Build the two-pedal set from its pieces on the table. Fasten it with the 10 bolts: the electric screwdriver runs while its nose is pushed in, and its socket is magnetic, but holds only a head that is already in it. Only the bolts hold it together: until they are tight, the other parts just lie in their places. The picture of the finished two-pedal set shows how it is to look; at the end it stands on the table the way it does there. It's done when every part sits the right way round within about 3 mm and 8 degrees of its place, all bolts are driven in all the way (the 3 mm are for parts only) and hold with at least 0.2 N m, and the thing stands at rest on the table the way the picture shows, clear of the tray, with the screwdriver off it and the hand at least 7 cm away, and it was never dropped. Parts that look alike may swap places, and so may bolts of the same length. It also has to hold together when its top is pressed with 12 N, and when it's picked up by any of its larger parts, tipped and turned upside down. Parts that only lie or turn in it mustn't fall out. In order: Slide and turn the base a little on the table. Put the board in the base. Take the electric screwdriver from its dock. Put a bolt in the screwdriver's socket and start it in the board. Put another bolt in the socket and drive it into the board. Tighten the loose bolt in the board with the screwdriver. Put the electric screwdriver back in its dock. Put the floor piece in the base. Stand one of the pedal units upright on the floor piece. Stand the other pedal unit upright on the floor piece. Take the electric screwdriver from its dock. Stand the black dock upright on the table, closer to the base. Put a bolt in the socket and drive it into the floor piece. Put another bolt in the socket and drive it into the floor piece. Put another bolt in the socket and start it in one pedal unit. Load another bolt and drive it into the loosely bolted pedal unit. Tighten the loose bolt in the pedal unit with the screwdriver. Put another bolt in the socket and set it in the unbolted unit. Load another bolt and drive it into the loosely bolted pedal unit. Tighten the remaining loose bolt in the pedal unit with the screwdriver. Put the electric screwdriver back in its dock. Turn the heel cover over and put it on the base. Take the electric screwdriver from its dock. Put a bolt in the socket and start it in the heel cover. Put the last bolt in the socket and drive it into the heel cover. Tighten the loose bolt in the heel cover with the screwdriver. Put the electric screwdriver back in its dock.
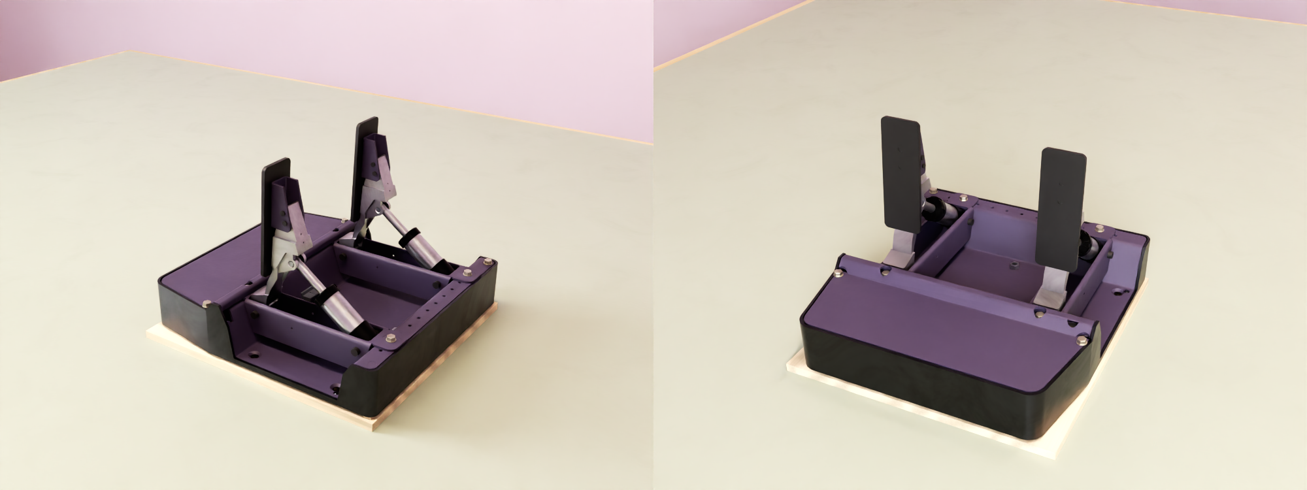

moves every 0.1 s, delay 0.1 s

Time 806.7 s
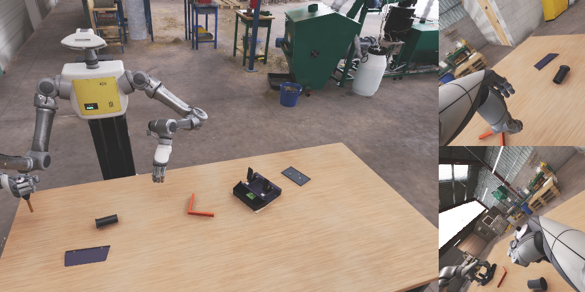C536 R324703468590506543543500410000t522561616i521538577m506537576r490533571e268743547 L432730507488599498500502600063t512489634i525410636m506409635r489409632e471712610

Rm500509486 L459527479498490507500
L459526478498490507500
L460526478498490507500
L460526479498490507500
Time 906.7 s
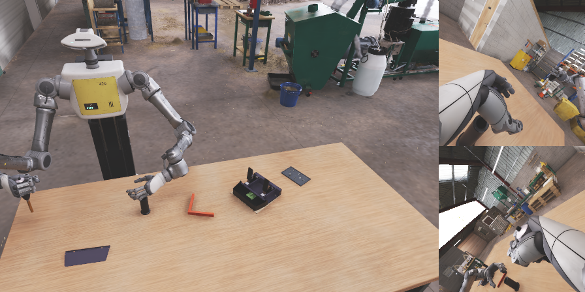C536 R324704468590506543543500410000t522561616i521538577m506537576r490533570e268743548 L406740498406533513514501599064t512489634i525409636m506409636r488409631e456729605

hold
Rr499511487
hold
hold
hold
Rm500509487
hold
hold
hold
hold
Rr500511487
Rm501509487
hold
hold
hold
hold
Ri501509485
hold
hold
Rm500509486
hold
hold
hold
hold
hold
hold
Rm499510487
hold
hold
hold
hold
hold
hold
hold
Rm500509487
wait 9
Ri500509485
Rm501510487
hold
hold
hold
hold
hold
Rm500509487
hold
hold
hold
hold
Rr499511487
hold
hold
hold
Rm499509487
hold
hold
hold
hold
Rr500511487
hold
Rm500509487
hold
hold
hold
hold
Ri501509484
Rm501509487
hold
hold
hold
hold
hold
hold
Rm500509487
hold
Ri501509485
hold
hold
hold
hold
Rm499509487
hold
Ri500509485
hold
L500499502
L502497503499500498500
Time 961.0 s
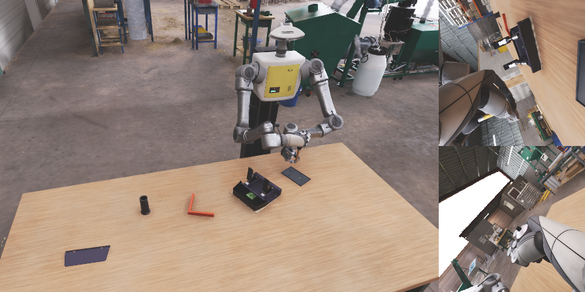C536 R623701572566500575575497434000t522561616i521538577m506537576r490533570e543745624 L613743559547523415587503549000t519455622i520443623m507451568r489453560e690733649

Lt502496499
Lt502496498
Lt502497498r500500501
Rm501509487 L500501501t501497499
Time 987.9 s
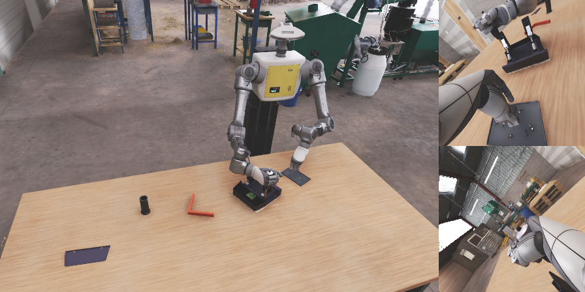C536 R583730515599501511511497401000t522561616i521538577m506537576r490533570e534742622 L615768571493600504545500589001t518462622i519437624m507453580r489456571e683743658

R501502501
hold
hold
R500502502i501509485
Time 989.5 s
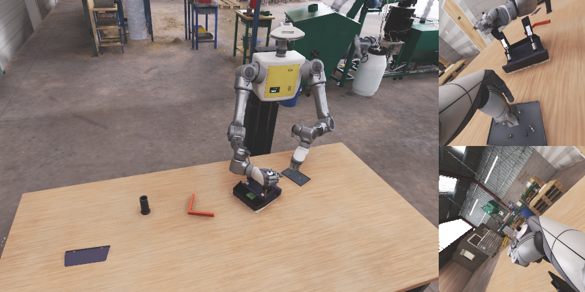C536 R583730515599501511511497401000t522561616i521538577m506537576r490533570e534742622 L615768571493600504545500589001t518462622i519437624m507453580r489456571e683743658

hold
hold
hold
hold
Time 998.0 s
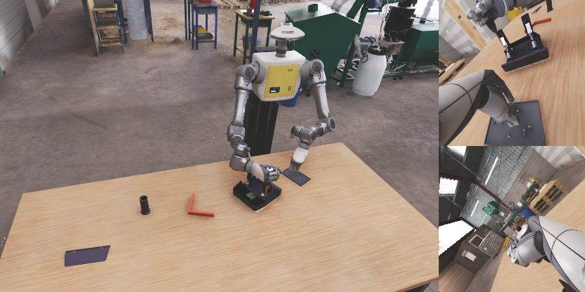C536 R583724515599499511511497401000t522561616i521538577m506537576r490533570e533742622 L615771571493600504544499590001t518462622i519437624m507453580r489456571e684742658

L500518501
Rm501510487 L500512501499499501500
L500505501
hold
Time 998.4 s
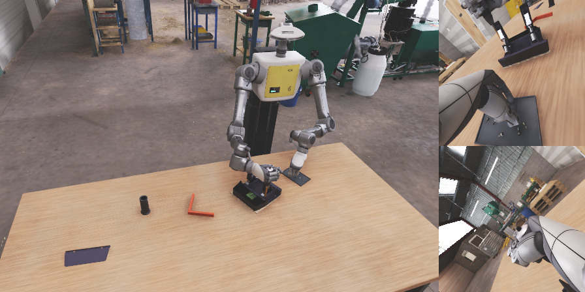C536 R583724514599499511511497401000t522561616i521538577m506537576r490533570e533742622 L614778571492600504542500591001t518462622i519437624m507453580r489456571e684743660

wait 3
Rm500510487
L501499502
L501500502
L501502501500500499500
L501503501
L501504501
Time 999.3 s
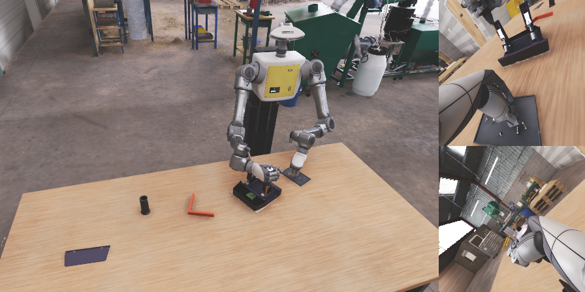C536 R583724515599499511511497401000t522561616i521538577m506537576r490533570e533742622 L615779571493600504542500591001t518462622i519437624m507453580r489456571e684744660

L501503501
Rr500511488
hold
hold
Rm499510487 Li499500500
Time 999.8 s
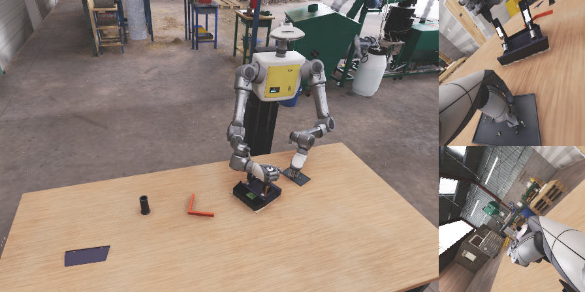C536 R583724515599499511511497401000t522561616i521538577m506537576r490533570e533742622 L615780571493600504542500591000t518462622i519437624m507453580r489456571e684744660

hold
Li499499500
Rr499511488
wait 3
Lt500499500i500500501
Rm500510487 Lt500498500i500501500
Lt501495498i501504498m500500498r500500498
Lt500493498i501508497m500500496r500500497
Lt500501501i500500501m500500501r500500501
Lr500500502
L500499502
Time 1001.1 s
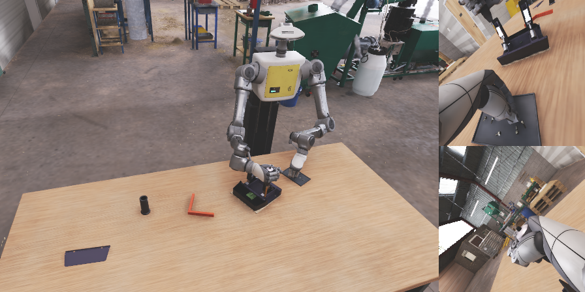C536 R583724514599499511511497401000t522561616i521538577m506537576r490533570e533742622 L615780571493600504542500591000t518457621i519441622m507453578r489456569e684744660

L500500502
Lt500499500i500501500
L501500501
Rm501510487
Lt501496500i500503501
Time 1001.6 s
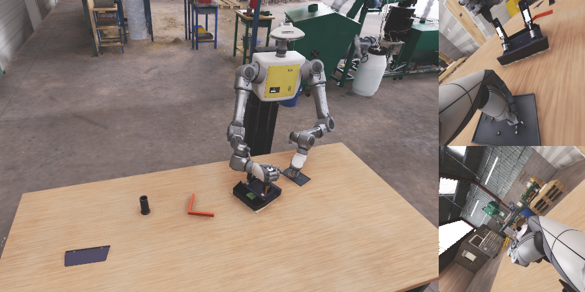C536 R583724515599499511511497401000t522561616i521538577m506537576r490533570e533742622 L615780571493600504542500591000t518459623i519440623m507453580r489456571e684744660

Lt501495500i500504501
Lt501495500i500504500
Rr499511489 Lt500497499i500502499m500500499
Lt501494497i501506497m500500497r500500498
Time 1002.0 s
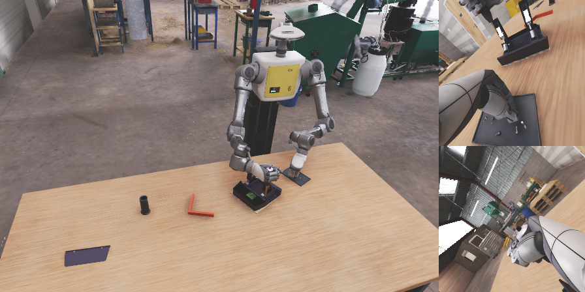C536 R583724515599499511511497401000t522561616i521538577m506537576r490533570e533742622 L615780571493600504542500591000t519455623i519443624m507453580r489456571e684744660

Lm500500496r500500497
Rm500510487 Lr500500497
Lm500500497r500500497
Lt501493498m500500497r500500497e488506504
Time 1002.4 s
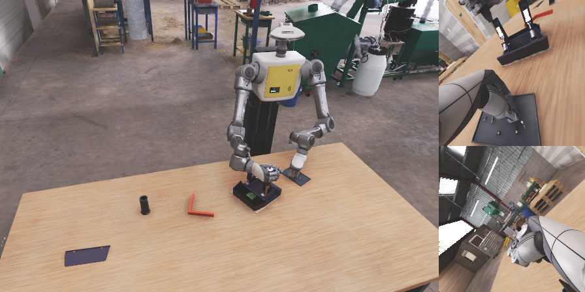C536 R583724515599499511511497401000t522561616i521538577m506537576r490533570e533742622 L615780571493600504542500591000t519455622i520444623m507453576r489456568e684744660

Lt501493497i501506497m500500497r500500497
Lt501492497i501507497m500500497r500500497
L500498501500500500500t501492497m500500497r500499497
L500494501t501493497i501506497m500500497r500499497e505495494
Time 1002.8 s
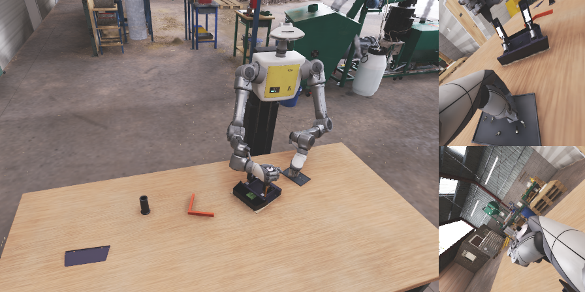C536 R583724515599499511511497401000t522561616i521538577m506537576r490533570e533742622 L615780571493600504542500591000t519455623i520444623m507453572r489456564e681746662

Rm499510487 L500491501t501493497m500500497e509492491
L501488501t501494497i501505497m500499497r500499498e510490490
L501490501t501494497
L500494501t501494497r500499499
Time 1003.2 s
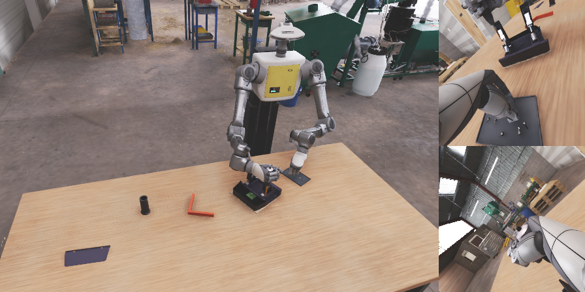C536 R583724514599499511511497401000t522561616i521538577m506537576r490533570e533742622 L615777571493600504542499591000t519455623i520444623m507452569r489455561e684743660

Li501505498r500499499
hold
hold
hold
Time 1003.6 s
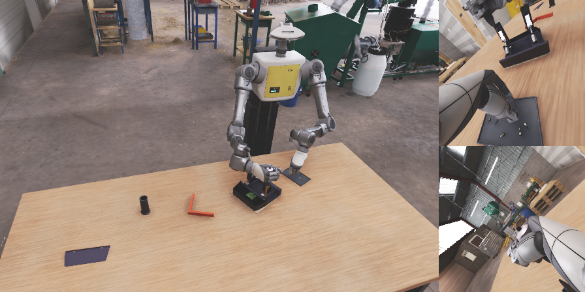C536 R583724514599499511511497401000t522561616i521538577m506537576r490533570e533742622 L615776571493600504542499591000t519455623i520444624m507452568r489454560e684743659

Rm500510487
Lr500500501
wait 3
L501497501
L501494500499501499500
Rm501510488 L501491497497501497500
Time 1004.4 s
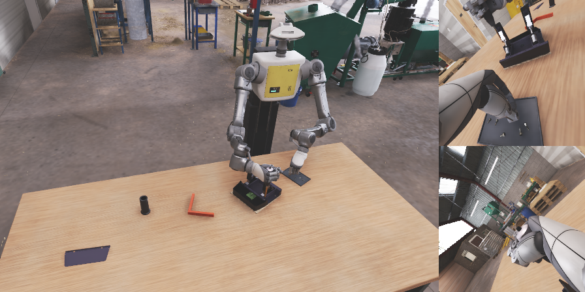C536 R583724515599499511511497401000t522561616i521538577m506537576r490533570e533742622 L615776571493600504543499590000t519455623i520444624m507452568r489454561e685743659

L502488493495502494500
L502487489493503491500
L502486486491504488500
L502487484489504487500
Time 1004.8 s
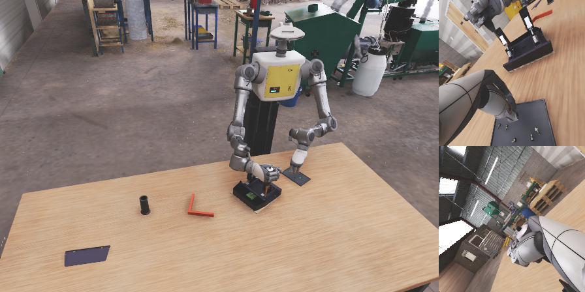C536 R583724515599499511511497401000t522561616i521538577m506537576r490533570e533742622 L615771567503600496546503589000t519455623i520444624m507452568r489454561e684740656

Rm500510487 L503488483489504486500
L504488482489504486500
L505487482488504485500
R504496502r500511488 L504487482488505485500e500487485
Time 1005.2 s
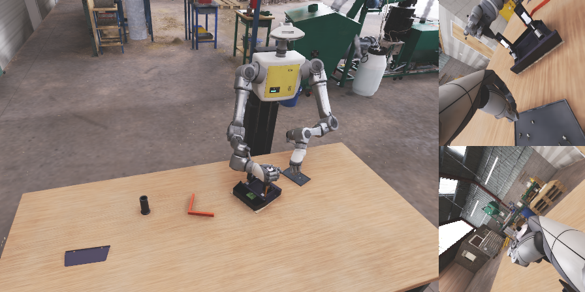C536 R583724514599499511511497401000t522561616i521538577m506537576r490533570e533742622 L617766558522595479552507585000t519455623i520444624m507452568r489454561e683736650

R508493504500498501500 L504487482489505486500
R517488506500496501500 L504488482489504486500
R525483508500495501500r499511488 L503489483489504486500
R534478510500494501500 L503489482489504485500
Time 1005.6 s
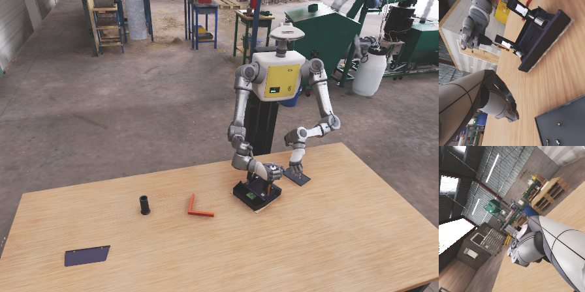C536 R589720516599499515515498401000t522561616i521538577m506537576r491533570e535741620 L619760548540582459560510579000t519455623i520444624m507452568r489454561e682730643

R540474512499492501500 L504490482489504485500
R544472513499492500500e522492488 L504490482489504485500
R545472514500491500500m499509487 L505489482489504485500
R543473514500491501500 L505489482489504486500
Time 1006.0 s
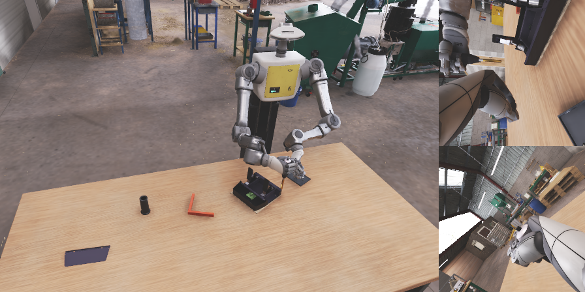C536 R605711520597498525525497403000t522561616i521538577m506537576r490533570e540739617 L620756540552566447566509575000t519455623i520444624m507452568r489454561e680727640

R540473513499491501500 L504490482489504486500
R540474513499492500500 L504490482489504485500
R542474512500492500500 L505490482489504485500
R544473512500492501500e512480482 L505491483490504486500e496488490
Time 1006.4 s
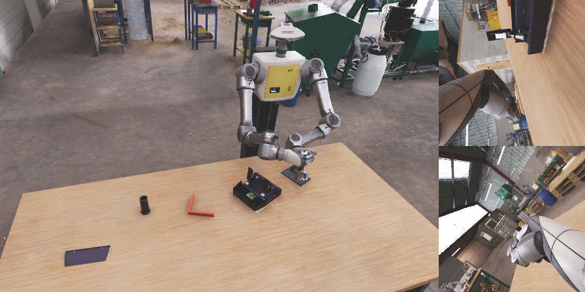C536 R622700525593498537537497407000t522561616i521538577m506537576r490533570e548735612 L622751531561544434571506570000t519455623i520444624m507452568r489454561e678724636

R544474512499491501500 L505492485491503488500
R539477510499492501500 L503493488493503491500
R535479509499494501500m500510487e515480485 L502496493495502494500
R526483507500496501500e506483487 L502496497
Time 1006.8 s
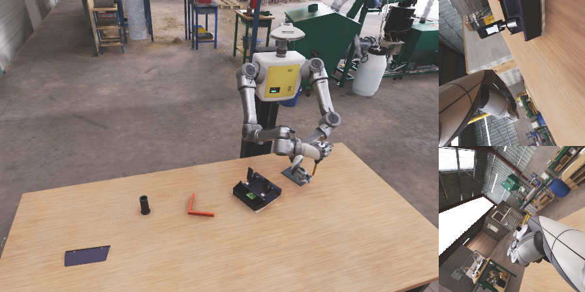C536 R641690529587498549549497413000t522561616i521538577m506537576r490533570e556725604 L623748524564525427575503566000t519455623i520444624m507452568r489454561e676720632

R516488505500497501500e501486489
R507493503
R503496502
hold
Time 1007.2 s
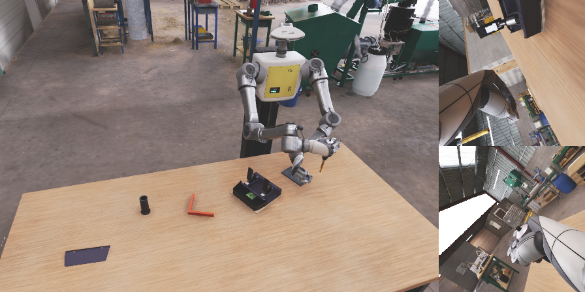C536 R645687529586498552552498414000t522561616i521538577m506537576r490533570e556722601 L624747524564524427575503566000t519455623i520444624m507452568r489454561e676720632

R500498502499500500500
hold
Rm501509487
hold
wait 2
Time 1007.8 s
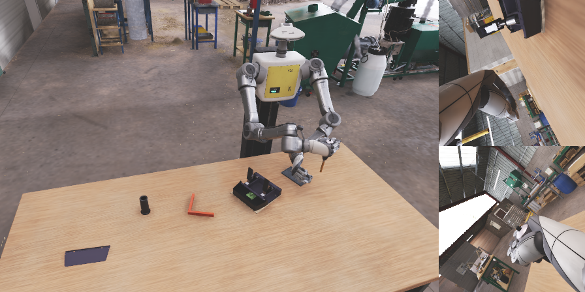C536 R645687529586498552552497414000t522561616i521538577m506537576r490533570e556722602 L624748524564524427575503566000t519455623i520444624m507452568r489454561e676720632

hold
hold
hold
Rm500509487
hold
hold
hold
hold
hold
hold
hold
Rm499510487
Rr499511489
hold
hold
hold
hold
Rm500509487
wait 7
Rm501510487
hold
hold
hold
hold
hold
hold
Rm500509487
Lt502494498
R500499502 Lt502494498i501504498
R499501503499501501500 L500499502500499499500t502494498
R497504503499503501500 Lt502494497
R493509503500505501500 L500499501499498500500
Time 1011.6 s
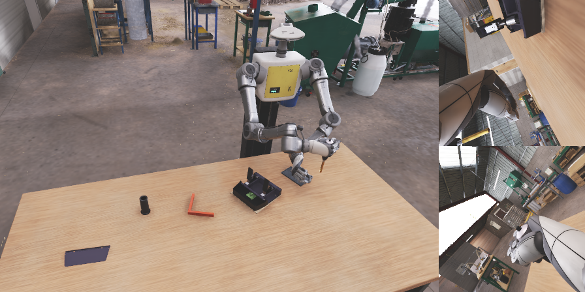C536 R645688530586499551551497414000t522561616i521538577m506537576r490533570e555724603 L624748524564524427574502567000t519455623i520444624m507452568r489454561e676720632

R490515503500507501500 L500499501499497500500
R489520503499508501500 L500499501500497500500t502494497
R489522504499509501500 L500499501500497500500
R492519504500507501500
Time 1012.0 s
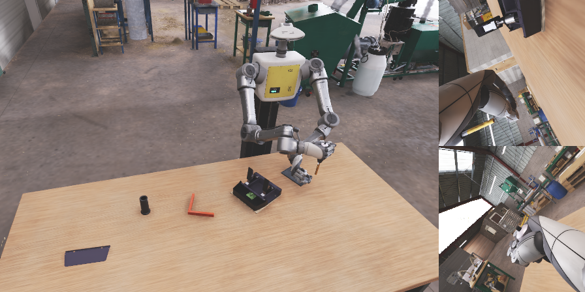C536 R641694530590499543543497410000t522561616i521538577m506537576r490533570e553730607 L624748524567524429572503569000t519455623i520444624m507452568r489454561e674720632

R495515503500504501500m499510487 L500498501
R499509502 Lt502494498
R501505502 Lt502494498
Lt502495497
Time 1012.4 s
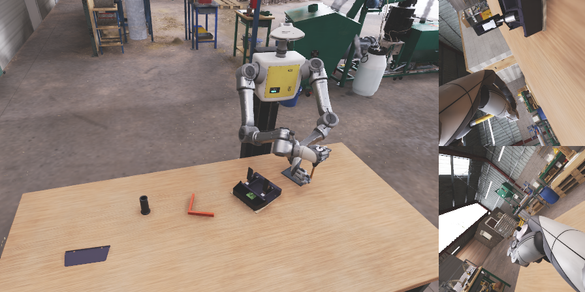C536 R639701530593499536536498407000t522561616i521538577m506537576r490533570e551735613 L623748524568524430571503570000t519455623i520444624m507452568r489454561e673720632

Lt502495497
Lt502495497
Lt502494498
R500498501m500509487 Lt502494498
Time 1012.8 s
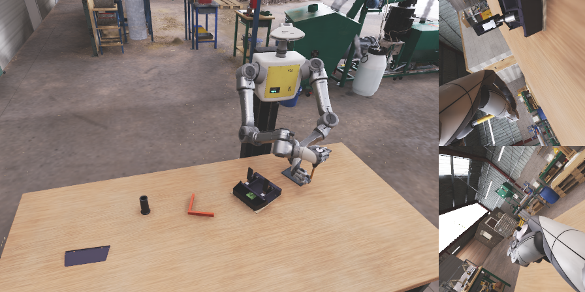C536 R639702530593499537537498407000t522561616i521538577m506537576r490533570e551735613 L623748524568524430571503570000t519455623i520444624m507452568r489454561e673720632

Lt502494498
Lt502495497
Lt502495497
Lt502495497
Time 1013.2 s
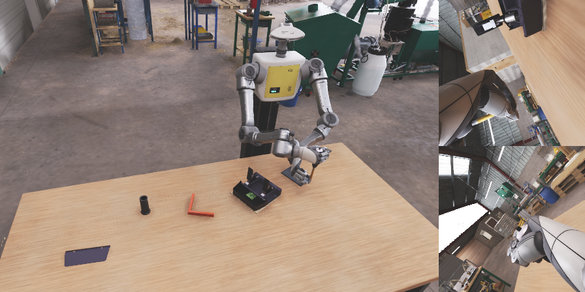C536 R639702530593499537537498407000t522561616i521538577m506537576r490533570e551735613 L623748524568524430571503570000t519455623i520444624m507452568r489454561e673720632

Lt502494498
Lt502494498
Rm501510487 Lt502494498
Lt502495497
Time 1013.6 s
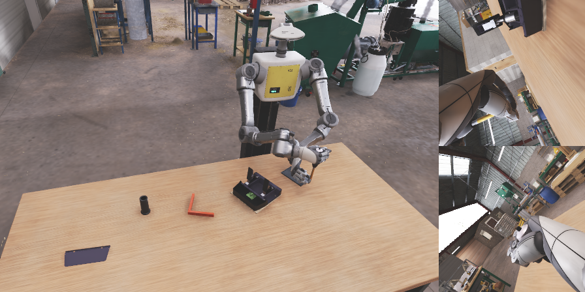C536 R639702530593499537537498407000t522561616i521538577m506537576r490533570e551735613 L623748524568524430571503570000t519454623i520444624m507452568r489454561e673720632

Lt502495497
Lt502495497
Lt503494498
Lt503494498
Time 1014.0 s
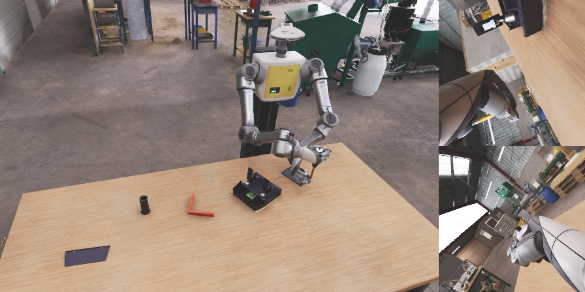C536 R639702530593499537537498407000t522561616i521538577m506537576r490533570e551735613 L623748524568524430571503570000t519455623i520444624m507452568r489454561e673720632

Lt503494498
Rm500509487 Lt503495497
Lt503495497
Lt503495497
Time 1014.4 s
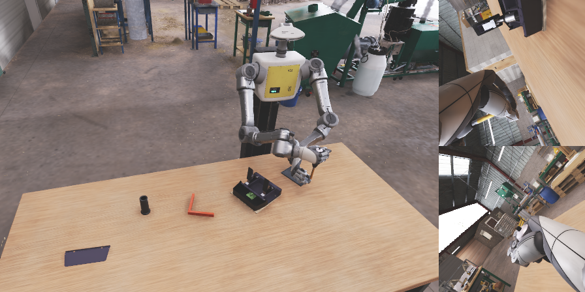C536 R639702530593499537537498407000t522561616i521538577m506537576r490533570e551735613 L623748524568524430571503570000t519455623i520444624m507452568r489454561e673720632

Lt503494498
Lt503494498
Ri500509484 Lt503494498
L501497502t503495497
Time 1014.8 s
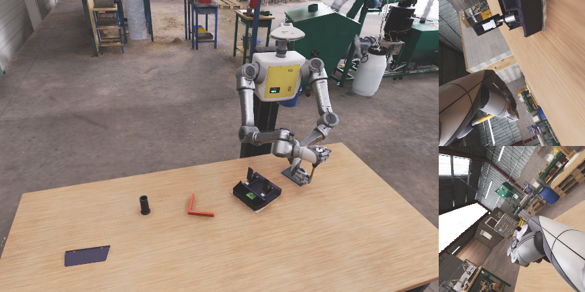C536 R639702530593499537537498407000t522561616i521538577m506537576r490533570e551735613 L623748524568524430571503570000t519454623i520444624m507452568r489454561e673720632

L500495502t503495497
Rm499509487 L500493502t503495497
L500492502t503494498
L500492502t503494498
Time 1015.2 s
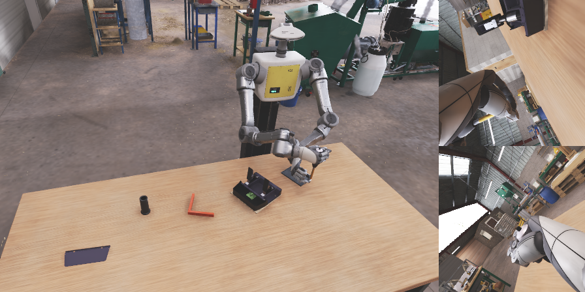C536 R639702530593499537537498407000t522561616i521538577m506537576r490533570e551735613 L623746524568524430571503570000t519455623i520444624m507452568r489454561e673720632

Ri501509484 L500493501t503494498
Lt503495497
Lt503495497
Rm500510487 Lt503495497
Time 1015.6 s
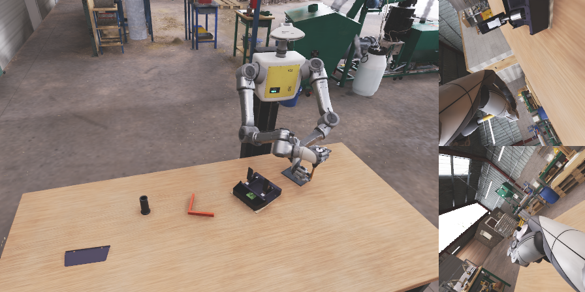C536 R639702530593499537537498407000t522561616i521538577m505537576r490533570e551735613 L623744524568524430571503570000t519455623i520444624m507452568r489454561e673719631

Lt503494498
Lt503494498
L501498502t503494498
Lt503495497
